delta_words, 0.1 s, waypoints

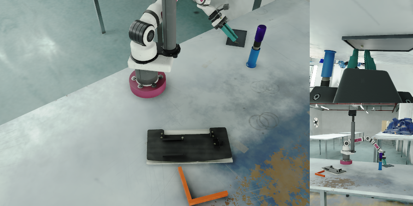R 372 828 1146, 66 60 -46, 57 0 82, 13. Camera 857, -5 76 65, 100 6 0

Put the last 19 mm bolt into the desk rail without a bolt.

R right 3 down 7 near 1 cw 1
